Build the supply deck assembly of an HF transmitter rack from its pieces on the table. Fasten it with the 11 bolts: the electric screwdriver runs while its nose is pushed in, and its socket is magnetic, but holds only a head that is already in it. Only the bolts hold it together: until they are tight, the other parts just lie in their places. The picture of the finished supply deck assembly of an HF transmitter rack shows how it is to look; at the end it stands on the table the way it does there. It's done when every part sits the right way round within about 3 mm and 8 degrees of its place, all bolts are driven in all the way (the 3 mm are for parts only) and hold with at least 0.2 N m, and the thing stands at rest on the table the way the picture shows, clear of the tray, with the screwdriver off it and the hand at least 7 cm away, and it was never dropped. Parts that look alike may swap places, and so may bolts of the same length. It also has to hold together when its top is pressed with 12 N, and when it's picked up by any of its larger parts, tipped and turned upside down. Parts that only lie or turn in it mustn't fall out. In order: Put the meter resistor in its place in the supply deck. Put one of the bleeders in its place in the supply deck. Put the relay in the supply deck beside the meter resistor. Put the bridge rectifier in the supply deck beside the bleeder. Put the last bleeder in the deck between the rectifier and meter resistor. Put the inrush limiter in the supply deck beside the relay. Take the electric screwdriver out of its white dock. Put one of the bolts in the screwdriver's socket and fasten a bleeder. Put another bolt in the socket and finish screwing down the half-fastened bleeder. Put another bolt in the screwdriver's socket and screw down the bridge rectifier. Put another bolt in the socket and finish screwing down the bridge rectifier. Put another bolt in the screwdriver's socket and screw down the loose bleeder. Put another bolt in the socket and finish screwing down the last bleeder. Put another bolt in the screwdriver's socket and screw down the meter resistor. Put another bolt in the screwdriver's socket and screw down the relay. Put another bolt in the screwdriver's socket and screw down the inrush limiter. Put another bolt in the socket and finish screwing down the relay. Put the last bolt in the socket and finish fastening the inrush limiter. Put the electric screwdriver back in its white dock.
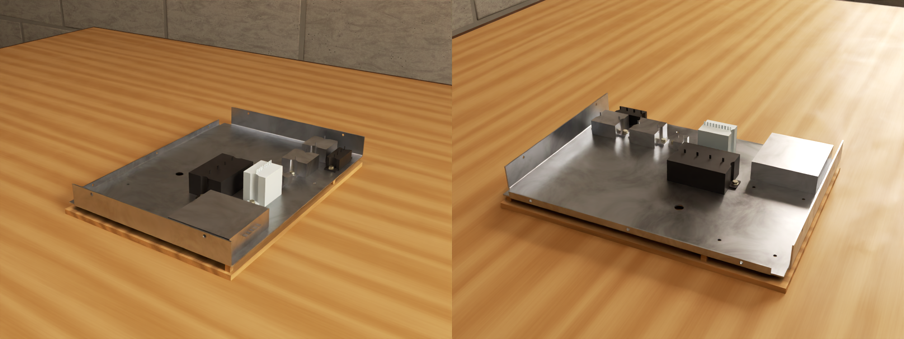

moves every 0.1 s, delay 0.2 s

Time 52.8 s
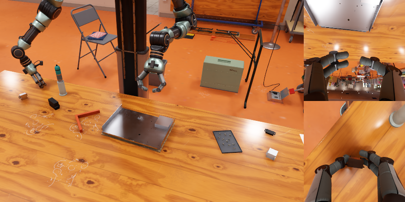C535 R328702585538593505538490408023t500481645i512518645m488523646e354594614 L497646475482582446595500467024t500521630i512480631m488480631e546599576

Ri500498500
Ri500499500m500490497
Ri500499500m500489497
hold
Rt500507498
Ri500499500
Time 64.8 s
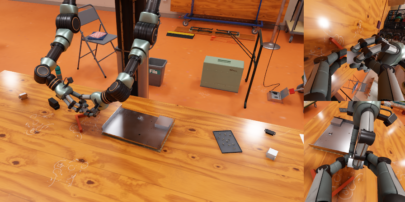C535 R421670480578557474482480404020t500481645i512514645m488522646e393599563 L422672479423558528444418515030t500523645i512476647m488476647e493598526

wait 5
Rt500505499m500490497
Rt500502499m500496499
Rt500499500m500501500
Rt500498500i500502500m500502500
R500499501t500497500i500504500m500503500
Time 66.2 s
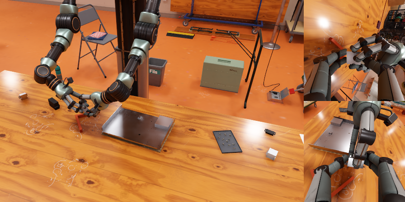C535 R421670480578557474482480404029t500476646i512518645m488526647e393599563 L422672479423558528444418515029t500522645i512477646m488477646e493598526

Rt500497500i500507501
Ri500504500
hold
hold
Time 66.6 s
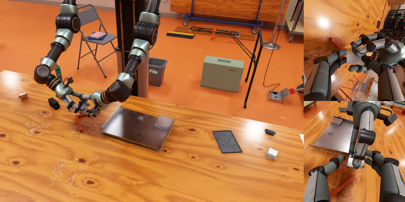C535 R421670480578557474482480404050t500466646i512532646m488533647e393599563 L422672479423558528444418515029t500522645i512477646m488477646e493598526

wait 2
R499498502
R497497503
R494495504
R492492505
R488490506
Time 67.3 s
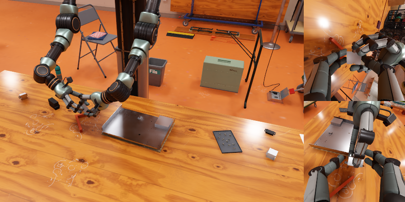C535 R419670480578557474482480404050t500466646i512533646m488533647e393600564 L422672479423558528444418515029t500522645i512477646m488477646e493598526

R486489506
R486489505
R489491504
R494494503
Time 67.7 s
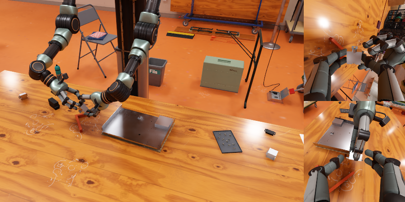C535 R414666482578557474482480404050t500466646i512533646m488533647e390601568 L422672479423558528444418515029t500522645i512477646m488477646e493598526

R498497502
hold
hold
hold
hold
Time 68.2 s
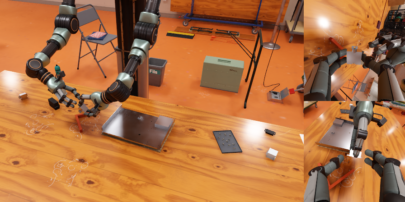C535 R412664483578557474482480404050t500466646i512533646m488533647e390602569 L422672479423558528444418515029t500522645i512477646m488477646e493598526

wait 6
B500499500
B500491500
B500476500
B500460500
B500451501
B500448500
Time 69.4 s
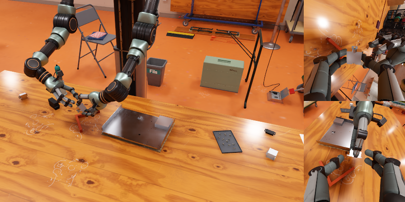C535 R405664485577558474482480404050t500466646i512533646m488533647e381602572 L415672481423557528445418515029t500522645i512477646m488477646e484598529

B500454500
B500466500
B500483501
hold
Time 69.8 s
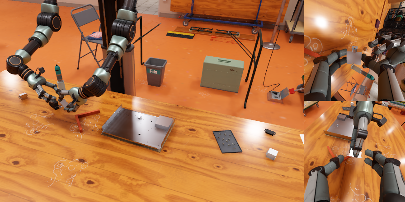C535 R383664493578556474482480404050t500466646i512533646m488533647e362602578 L392672489424558527444419515029t500523645i512477646m488477646e466598536

hold
hold
hold
hold
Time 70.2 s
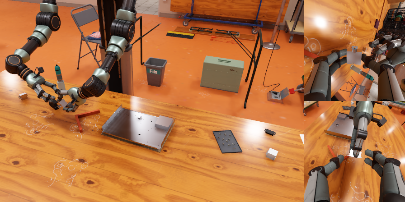C535 R386664492578557474483480404050t500466646i512533646m488533647e362602578 L395672488423557527445418515029t500523645i512477646m488477646e466598536

hold
hold
hold
hold
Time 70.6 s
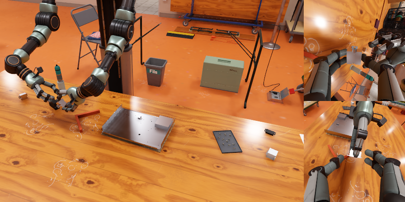C535 R384664492578557474482480404050t500466646i512533646m488533647e362602578 L393672488423558527444418515029t500523645i512477646m488477646e465598536

hold
hold
hold
hold
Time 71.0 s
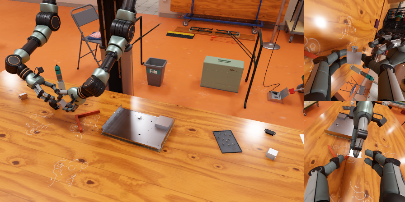C535 R384664492578557474482480404050t500466646i512533646m488533647e362602578 L394672488423558527444418515029t500523645i512477646m488477646e465598536

hold
hold
hold
hold
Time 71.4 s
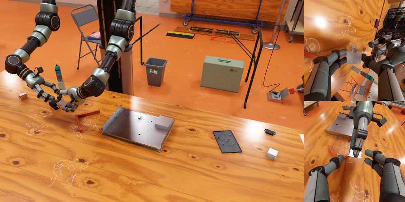C535 R384664492578557474482480404050t500466646i512533646m488533647e362602578 L394672488423558527444418515029t500523645i512477646m488477646e465598536

hold
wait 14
R499498502499500501500 L502499502499501500500
R493496507496498506500 L509500504494505499500
R485494513493497512500 L518502507488509497500
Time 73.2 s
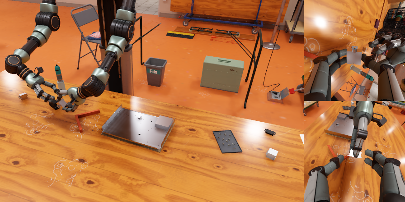C535 R384664492578557474482480404050t500466646i512533646m488533647e362602579 L394672488423558527444418515029t500523645i512477646m488477646e465598536

R477490519490495519500 L529503512482514495500
R472487523488492524500 L535504515479519494500
R470486524487490527500 L539505515477522493500
R469487524487489527500 L540507514477523493500
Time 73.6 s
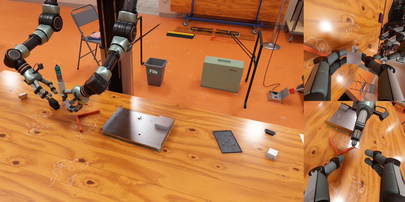C535 R376662497566569471494466406050t500466646i512533646m488533647e363606591 L403674491431567527445427540029t500523645i512477646m488477646e470603546

R468488523488488528500 L541508514478524492500
R468488523489486528500 L540508515479525491500
R468488524490485527500 L540508515480525491500
R468488525491484527500 L541508515481526490500
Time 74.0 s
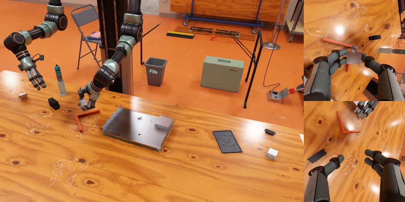C535 R364657506543584466521454414050t500466646i512533646m488533647e364608602 L418677496445580524456448573029t500523645i512477646m488477646e476606554

R470488524492484527500 L540507515482526489500
R470488523492484527500 L541507515483526488500
R470489524493483527500 L542507515485527487500
R471490523493483526500 L541507514486527487500
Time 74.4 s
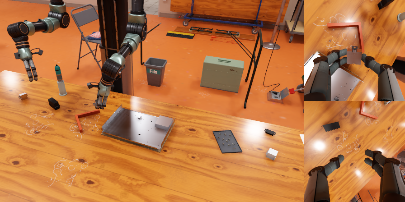C535 R350652516516591461558459429050t500466646i512533646m488533647e364608615 L436681502466593516483478596029t500523645i512477646m488477646e481608566

R472490522494483525500 L540508515488527486500
R473491521495483523500 L538510515490525486500
R478493517496486518500 L527514511493518490500
R484495512497490513500 L515517506495510494500
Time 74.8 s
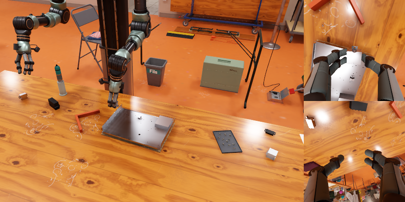C535 R335647527490587452588485455050t500466646i512533646m488533647e357604634 L457685508491600503526499597029t500523645i512477646m488477646e487608581

R489496508498494509500 L507515502
R494498504498497505500 L502510501500501499500
hold
R500499501500499501500
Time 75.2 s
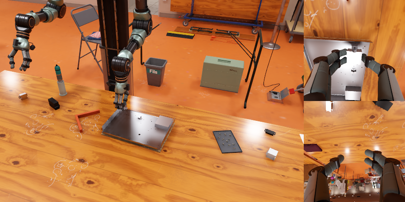C535 R329646531482583447594499467050t500466646i512533646m488533647e352600640 L463691510499600498539502592029t500523645i512477646m488477646e488608583

L500499500
hold
R501499501
hold
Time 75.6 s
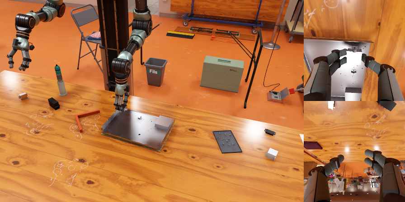C535 R328646532482582446595501469050t500466646i512533646m488533647e351600642 L463692510499600499539501592029t500523645i512477646m488477646e487608583

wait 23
L501501501
L501506502499500502500i500513496
L501510502499500503500
L501513503
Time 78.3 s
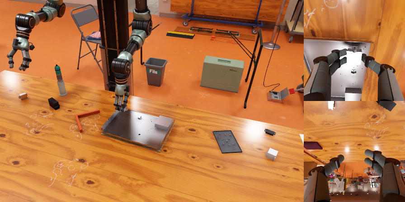C535 R328646532482582446595500468050t500466646i512533646m488533647e352600642 L463693510498600498539503592029t500523645i512477646m488477646e488608583

L501513501
L500511500
L500507500
hold
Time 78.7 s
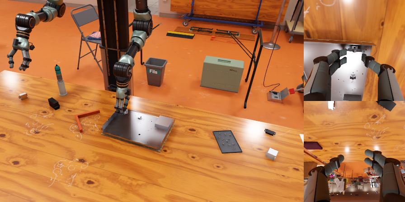C535 R328646532482582446595500468050t500466646i512533646m488533647e352600642 L463699511497600498539503592029t500523645i512477646m488477646e488608581

hold
hold
hold
hold
hold
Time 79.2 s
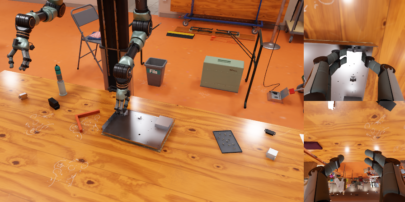C535 R328646532482582446595500468050t500466646i512533646m488533647e352600642 L463700511497600498539503592029t500523645i512477646m488477646e488608581

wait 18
L501500501
L501501501
L501502500
L501502500499500500500
L501502501
L501502501
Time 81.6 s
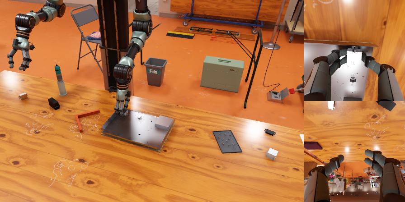C535 R328646532482582446595500468050t500466646i512533646m488533647e352600642 L463700510497600498539503592029t500523645i512477646m488477646e488608580

hold
L501501500
hold
hold
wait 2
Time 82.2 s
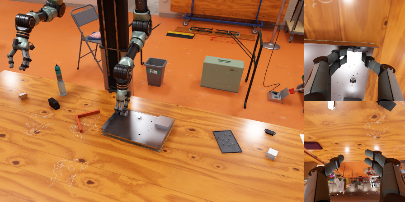C535 R328646532482582446595500468050t500466646i512533646m488533647e352600642 L463701511497600497539504592029t500523645i512477646m488477646e488608580

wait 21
Lt500491498i500508498m500509498
Lt500498500i500502500m500502500
Lt500501500i500499500m500499500
L501501501t500505500i500495500m500495500
Lt500506500i500494500m500494500
Li500497500
Lt500505501
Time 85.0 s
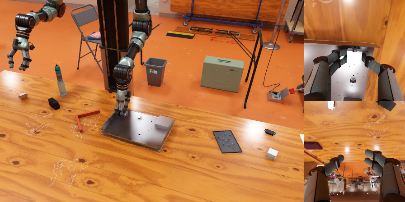C535 R328646532482582446595500468050t500466646i512533646m488533647e352600642 L463701510497600497539504592031t500523644i512475646m488475646e488608580

hold
Lt500505502
Lt500506502
hold
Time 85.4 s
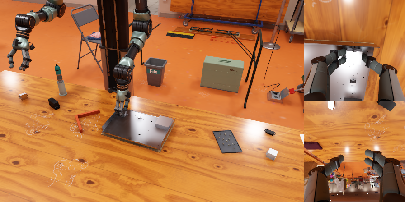C535 R328646532482582446595500468050t500466646i512533646m488533647e352600642 L463701510497600497539504592035t500525644i512473646m488473646e488608580

hold
L501500501
L500498501t500501500
L500495501
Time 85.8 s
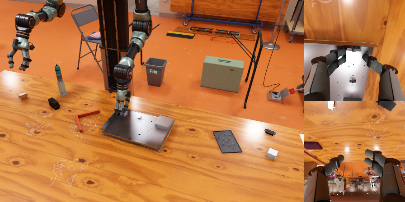C535 R328646532482582446595500468050t500466646i512533646m488533647e352600642 L463701511497600498539503592039t500529645i512473646m488472646e488608580

L500491500
L501487500t500499500
L501482500
L500479500
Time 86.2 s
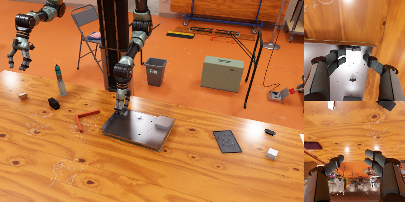C535 R328646532482582446595500468050t500466646i512533646m488533647e352600642 L463698511497600497539504592040t500530645i512473646m488472646e488608582

L500476500
L501478501i500499500
L501487500
hold
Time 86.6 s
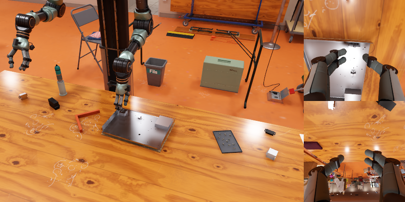C535 R328646532482582446595500468050t500466646i512533646m488533647e352600642 L463689511497600497539504592039t500529645i512473646m488472646e489607585

hold
hold
hold
hold
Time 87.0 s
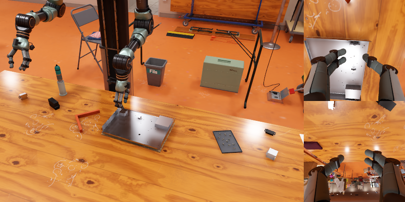C535 R328646532482582446595500468050t500466646i512533646m488533647e352600642 L463688511497600497539504592039t500529645i512472646m488472646e489607585

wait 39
B500501500
B501506500
B502514500
L502499500 B503523500
B503530500
